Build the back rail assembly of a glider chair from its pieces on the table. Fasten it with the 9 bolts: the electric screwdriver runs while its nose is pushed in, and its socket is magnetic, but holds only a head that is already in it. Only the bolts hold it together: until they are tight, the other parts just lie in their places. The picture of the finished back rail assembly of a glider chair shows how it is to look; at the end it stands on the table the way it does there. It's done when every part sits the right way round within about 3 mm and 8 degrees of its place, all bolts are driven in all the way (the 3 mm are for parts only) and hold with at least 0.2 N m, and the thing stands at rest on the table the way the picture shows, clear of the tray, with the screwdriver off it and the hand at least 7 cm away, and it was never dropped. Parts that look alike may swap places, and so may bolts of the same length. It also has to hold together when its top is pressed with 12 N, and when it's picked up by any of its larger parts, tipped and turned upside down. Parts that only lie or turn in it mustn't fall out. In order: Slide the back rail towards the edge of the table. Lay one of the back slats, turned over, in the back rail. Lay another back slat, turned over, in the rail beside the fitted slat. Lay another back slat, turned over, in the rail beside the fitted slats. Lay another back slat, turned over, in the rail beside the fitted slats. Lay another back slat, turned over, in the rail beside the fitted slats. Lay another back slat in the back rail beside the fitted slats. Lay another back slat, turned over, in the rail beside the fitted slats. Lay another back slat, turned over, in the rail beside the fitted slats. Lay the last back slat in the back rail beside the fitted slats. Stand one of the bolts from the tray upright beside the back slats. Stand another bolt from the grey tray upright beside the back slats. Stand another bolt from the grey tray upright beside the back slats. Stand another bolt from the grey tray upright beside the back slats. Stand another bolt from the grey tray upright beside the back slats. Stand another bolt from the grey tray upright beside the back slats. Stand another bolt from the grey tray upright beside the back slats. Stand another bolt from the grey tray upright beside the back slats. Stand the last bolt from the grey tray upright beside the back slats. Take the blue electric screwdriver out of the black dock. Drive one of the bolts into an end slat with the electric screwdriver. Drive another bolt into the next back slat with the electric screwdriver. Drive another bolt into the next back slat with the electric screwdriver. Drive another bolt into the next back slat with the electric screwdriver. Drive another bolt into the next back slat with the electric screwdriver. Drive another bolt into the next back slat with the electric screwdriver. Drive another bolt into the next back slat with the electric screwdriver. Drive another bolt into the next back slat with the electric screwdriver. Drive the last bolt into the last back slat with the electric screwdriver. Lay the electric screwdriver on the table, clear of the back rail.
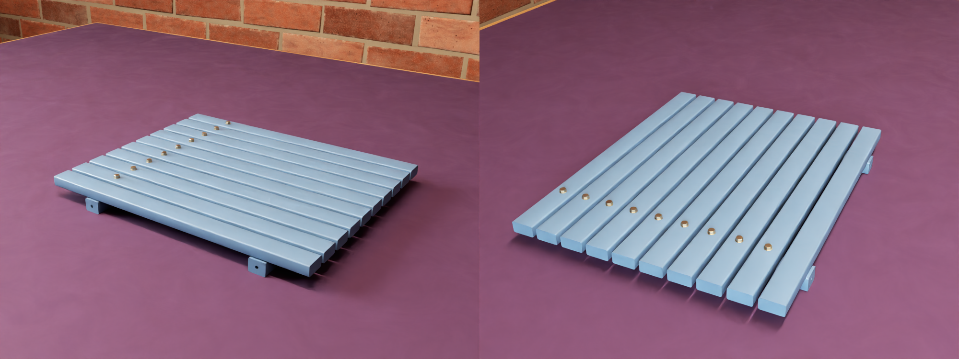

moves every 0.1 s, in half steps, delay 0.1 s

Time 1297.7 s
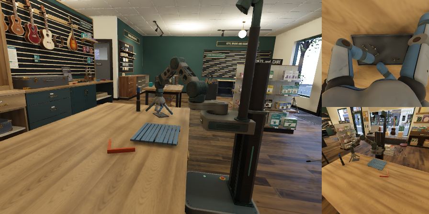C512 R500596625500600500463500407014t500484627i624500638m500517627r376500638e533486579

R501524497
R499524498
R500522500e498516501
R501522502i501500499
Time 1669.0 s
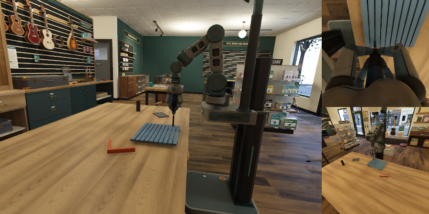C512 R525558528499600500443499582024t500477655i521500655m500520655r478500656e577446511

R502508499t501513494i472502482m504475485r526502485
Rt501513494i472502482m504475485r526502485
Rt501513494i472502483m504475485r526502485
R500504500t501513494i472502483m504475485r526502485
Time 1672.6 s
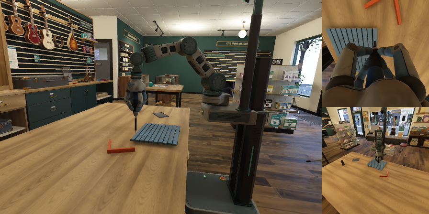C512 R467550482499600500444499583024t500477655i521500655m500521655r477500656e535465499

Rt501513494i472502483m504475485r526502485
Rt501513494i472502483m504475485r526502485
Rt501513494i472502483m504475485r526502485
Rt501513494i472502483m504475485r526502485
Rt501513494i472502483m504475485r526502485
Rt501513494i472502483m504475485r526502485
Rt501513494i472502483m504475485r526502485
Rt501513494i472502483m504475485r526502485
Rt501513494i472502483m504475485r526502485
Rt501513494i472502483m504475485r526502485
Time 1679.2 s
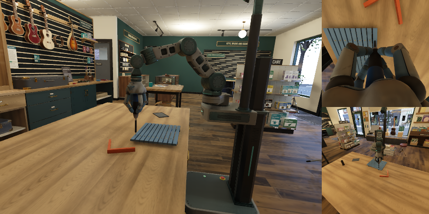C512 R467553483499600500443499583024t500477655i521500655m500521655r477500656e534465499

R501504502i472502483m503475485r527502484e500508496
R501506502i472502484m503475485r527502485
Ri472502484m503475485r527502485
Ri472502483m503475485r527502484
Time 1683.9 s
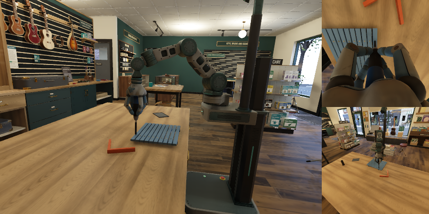C512 R468556483499600500443499582024t500477655i522500656m500520655r478500656e534467499

R502510499i472502483m503475485r527502484
R502510499i472502483m503475485r527502484
Ri472502483m503475485r527502484
R502508499501500497500i472502483m503475485r527502484
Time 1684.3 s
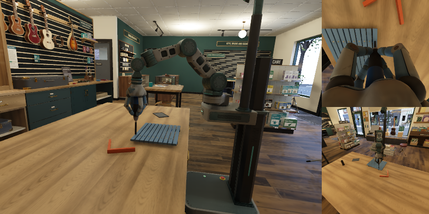C512 R468557483498600500444499583024t500477655i522500656m500520655r478500656e534467498

Ri472502483m503475485r527502484
Ri472502484m503475485r527502485
R503508501i472502483m503475485r527502485
Ri472502483m503475485r527502484
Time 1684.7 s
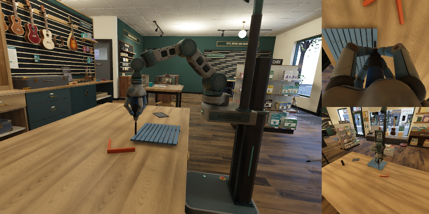C512 R467557483499600500444499583024t500477655i522500656m500520655r478500656e534467498

Ri473502484m503475485r527502485
Ri473502484m503475485r527502485
R502510499i472502483m503475485r527502485
Ri472502483m503475485r527502485
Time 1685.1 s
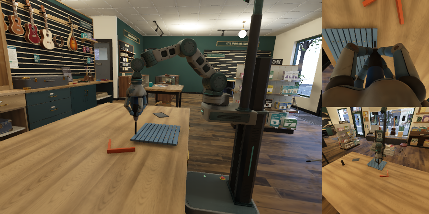C512 R468557483499600500444499583024t500477655i522500656m500520655r478500656e534467498

Ri472502483m503475485r527502484
R502510499i472502483m503475485r527502484
Ri472502484m503475485r527502485
R501510502i472502484m503475485r527502485
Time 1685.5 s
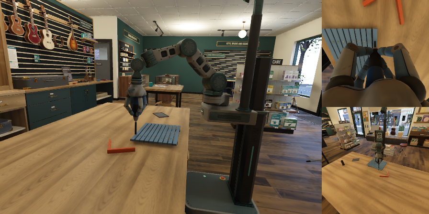C512 R467557483499600501444499583024t500477655i522500656m500520655r478500656e534467498

Ri472502483m503475485r527502485
Ri473502484m503475485r527502485
Ri473502484m503475485r527502485
Ri472502483m503475485r527502484
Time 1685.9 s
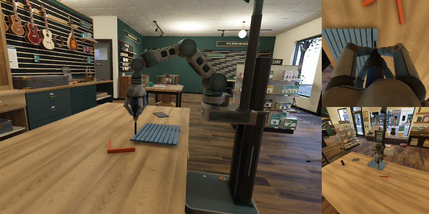C512 R467557483499600500444499583024t500477655i522500656m500520655r478500656e534467498

Ri472502483m503475485r527502485
Ri472502484m503475485r527502485
R503512501i473502484m503475485r527502485
Ri473502484m503475485r527502485
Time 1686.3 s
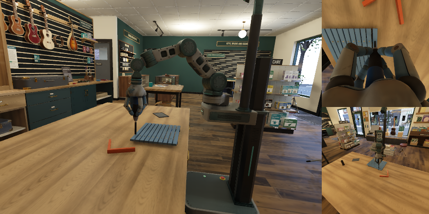C512 R467557483499600500444499583024t500477655i522500656m500520655r478500656e534467498

Ri473502484m503475485r527502485
Ri473502484m503475485r527502485
Ri472502483m503475485r527502485
R504512498i472502483m503475485r527502485
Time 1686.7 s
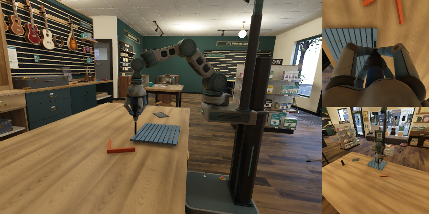C512 R467557483498600500444499583024t500477655i522500656m500520655r478500656e534467498

Ri472502484m503475485r527502485
R502514499i473502484m503475485r527502485
Ri473502484m503475485r527502485
R503514501i472502483m503475485r527502485
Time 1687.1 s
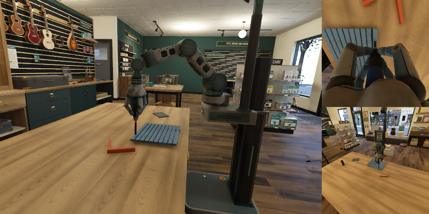C512 R467557483498600500444499583024t500477655i522500656m500520655r478500656e534467498

Ri472502483m503475485r527502485
Ri473502484m503475485r527502485
R502516499i473502484m503475485r527502485
Ri473502484m503475485r527502485
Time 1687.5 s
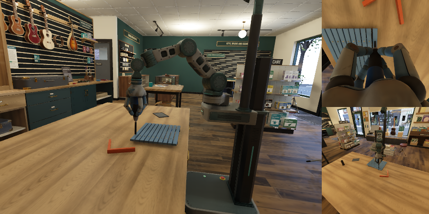C512 R467557483498600500444499583024t500477655i522500656m500520655r478500656e534467498

Ri472502483m503475485r527502485
Ri472502483m503475485r527502485
Ri472502483m503475485r527502485
Ri473502484m503475485r527502485
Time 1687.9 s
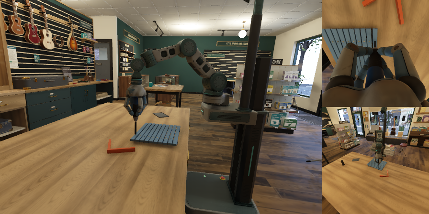C512 R467557483498600500444499583024t500477655i522500656m500520655r478500656e534467498

Ri473502484m503475485r527502485
Ri472502483m503475485r527502484
R504518498i472502483m503476485r527502485
Ri472502483m503475485r527502485
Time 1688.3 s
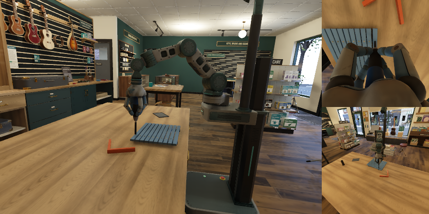C512 R467557483498600500444499583024t500477655i522500656m500520655r478500656e534467498

Rt500515492i474500485m500476486
R502520499
hold
hold
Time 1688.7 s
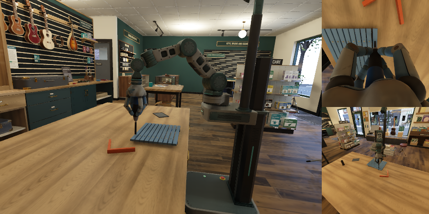C512 R467557483498600501444499583024t500478655i522500656m500520655r478500656e534467498

hold
hold
hold
hold
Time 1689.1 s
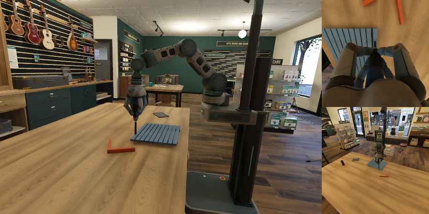C512 R467557483498600501444499583024t500478655i522500656m500520655r478500656e534467498

hold
hold
hold
hold
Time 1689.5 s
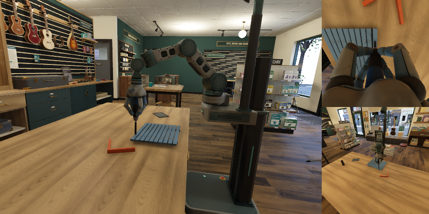C512 R467557483498600501444499583024t500478655i522500656m500520655r478500656e534467498

hold
hold
hold
R502518499
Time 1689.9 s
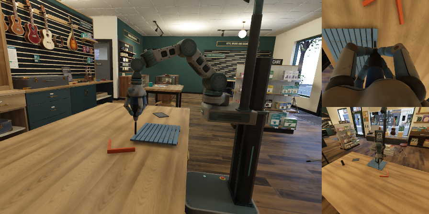C512 R467557483498600501444499583024t500478655i522500656m500520655r478500656e534467498

R502514499
R503510501
R504506500
R504502500
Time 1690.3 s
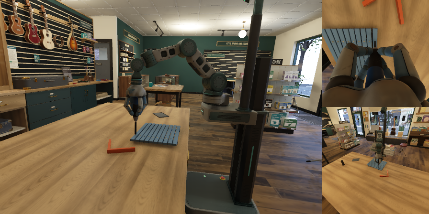C512 R467557483499600501444499583024t500477655i522500656m500520655r478500656e534467498

R504498500
R504496500
R504494500
hold
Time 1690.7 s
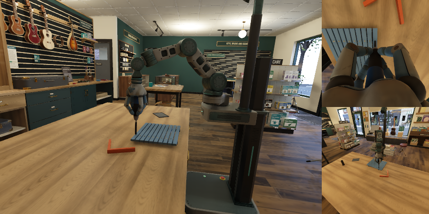C512 R468556483499600500444499583024t500477655i522500656m500521655r478500656e535466498

R502496499
R502500499
R502502499
R502502499
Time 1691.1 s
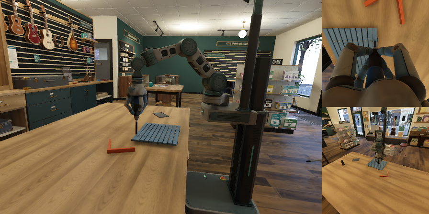C512 R468556482499600500444499583024t500477655i522500656m500521655r478500656e535466498

R503502501
hold
R498502501
R496502502
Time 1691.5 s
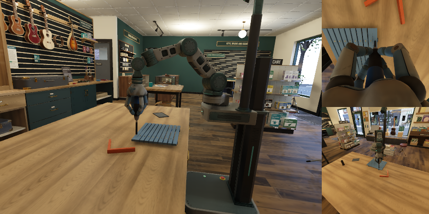C512 R469556482499600500444499583024t500477655i522500656m500521655r478500656e535466498

hold
hold
R501504502
hold
R501506502
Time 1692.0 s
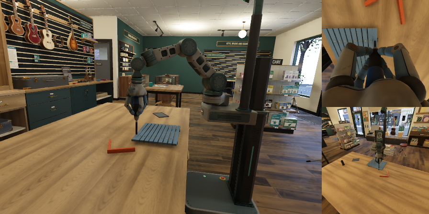C512 R468556483499600500444499583024t500477655i522500656m500520655r478500656e534466499

R502508499
R502510499
hold
R500508500
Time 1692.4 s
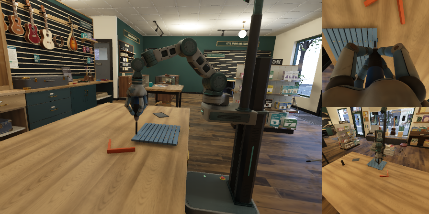C512 R468557482499600500444499583024t500477655i522500656m500521655r478500656e534466498

hold
hold
hold
hold
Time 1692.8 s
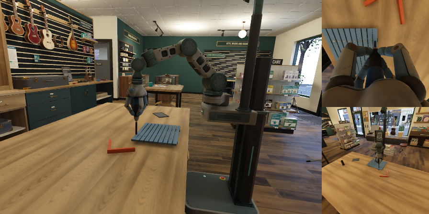C512 R468557482499600500444499583024t500477655i522500656m500521655r478500656e534467498

R501508502
hold
hold
hold
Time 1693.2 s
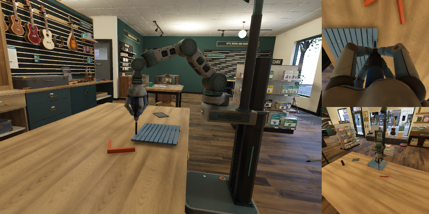C512 R468557483499600500444499583024t500477655i522500656m500521655r478500656e534467498

hold
R501508502
hold
hold
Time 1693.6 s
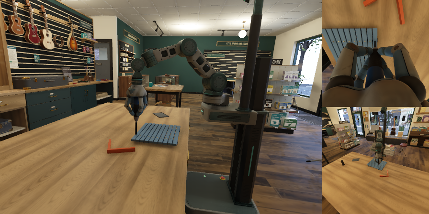C512 R468557483499600500444499583024t500477655i522500656m500521655r478500656e534467498

hold
hold
R500508500
hold
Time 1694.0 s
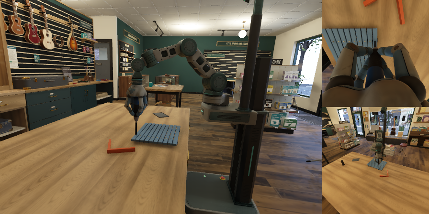C512 R468558483499600500444499583024t500477655i522500656m500521655r478500656e534467498

R502508499
hold
R503508501
hold
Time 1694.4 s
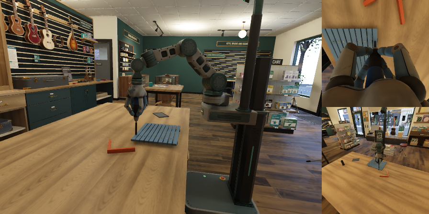C512 R468558483499600500444499583024t500477655i522500656m500521655r478500656e534467498

hold
hold
R500508500
hold
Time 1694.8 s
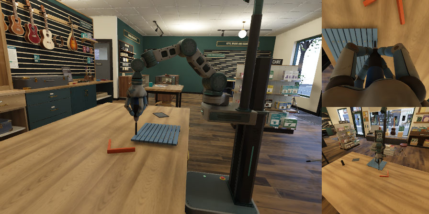C512 R468558483499600500444499583024t500477655i522500656m500521655r478500656e534467498

R503508501
R503508501
hold
hold
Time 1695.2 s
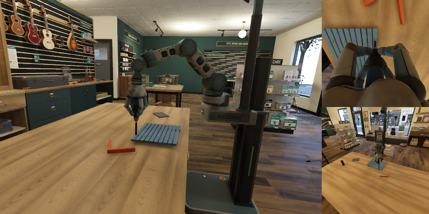C512 R468558483499600500444499583024t500477655i522500656m500521655r478500656e534467498

R502508499
hold
R503510501
hold
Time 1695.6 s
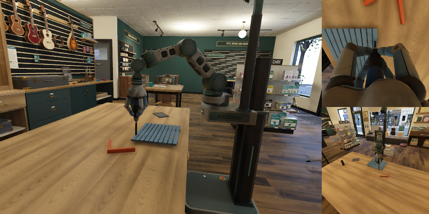C512 R468558483499600500444499583024t500477655i522500656m500521655r478500656e534467498

hold
hold
hold
R502508499
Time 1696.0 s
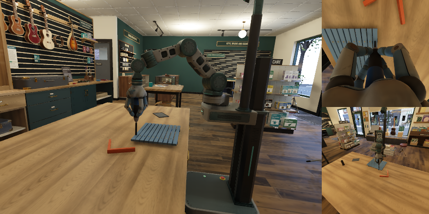C512 R468558483499600500444499583024t500477655i522500656m500521655r478500656e534467498

hold
hold
hold
R503510501
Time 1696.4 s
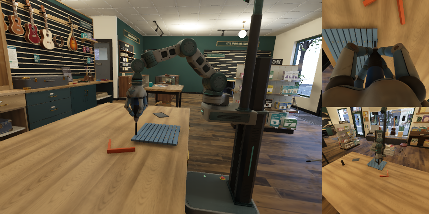C512 R468558482499600500444499583024t500477655i522500656m500521655r478500656e534467498

hold
hold
hold
hold
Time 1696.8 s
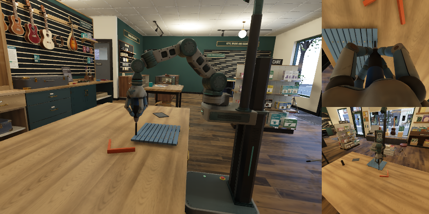C512 R468559483499600500444499583024t500477655i522500656m500521655r478500656e534467498

hold
hold
hold
hold
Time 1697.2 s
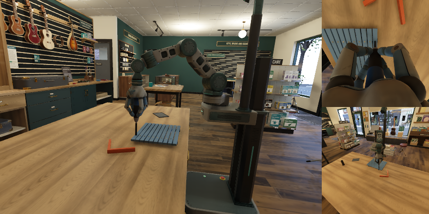C512 R468559483499600500444499583024t500477655i522500656m500521655r478500656e534467498

hold
hold
hold
hold
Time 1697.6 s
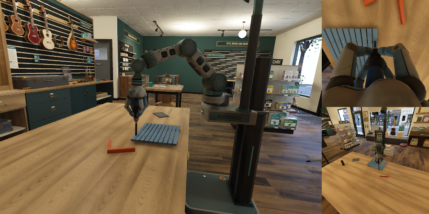C512 R468559483499600500444499583024t500477655i522500656m500521655r478500656e534467498

hold
hold
R503508501
hold
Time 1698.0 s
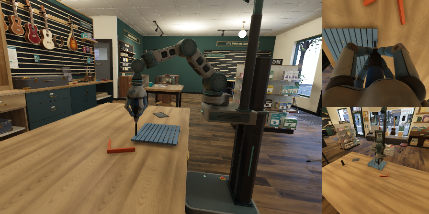C512 R468559483499600500443499582024t500477655i522500656m500521655r478500656e534467498

hold
hold
hold
hold
Rm501476485
Rm501476485
hold
hold
Rt500515493
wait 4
Rm501476485r527500484
Rm501476485
Rm501476486
Rm501476486
Rm501476486
Rm501476486
Rm501476486
Rm501476486
Rm501476486
Rm501476486
Rm501476486
Rm501476486
Rm501476486
Rm501476486
Rm501476486
Rm501476486
Rm501476486
Rm501476486
Rm501476486
Rm501476486
Rm501476486
Rm501476486
Rm501476486
Rm501476486
Rm501476486
Rm501476486
Rm501476486
Rm501476486
Rm501476486
Rm501476486
Rm501476486
Rm501476486
Rm501476486
Rm501476486
Rm501476486
Rm501476486
Rm501476486
Rm501476486
R503504501m501476486
R503500501m501476486
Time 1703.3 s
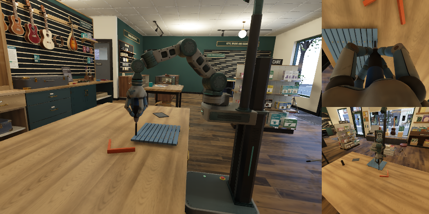C512 R468559483499600500444499583024t500477655i522500656m500521655r478500656e534467498

R503492501m501476486
R503484503m501476486
R503474507m501476485
R503466518m501476485
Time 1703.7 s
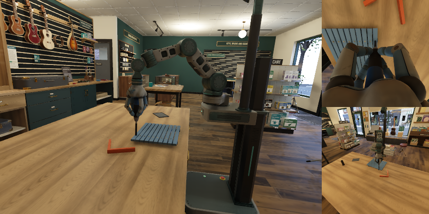C512 R469556483499600501444499583024t500477655i522500656m500521655r478500656e535466499

R505472533m501476485
R508480540m501476485
R507486532m501476485
R504492520m501476485
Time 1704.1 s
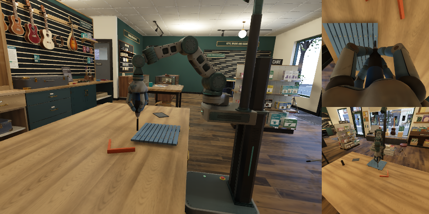C512 R470552489499600500444499583024t500477655i522500656m500521655r478500656e537463502

R499496509m501476485
R500496504m501476485
Rm501476485
Rm501476485
